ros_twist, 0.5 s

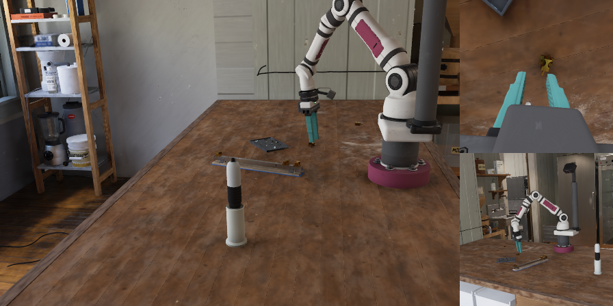R 253 -286 36, -13 1 -99, -35 -94 3, 28. Camera 206 1356 516, 20 -93 -31, -98 -20 -4

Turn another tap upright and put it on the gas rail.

twist: {linear: {x: 0.016, y: -0.030, z: -0.003}, angular: {x: -0.03, y: -0.19, z: -0.26}}
gripper: {position: 0.028}
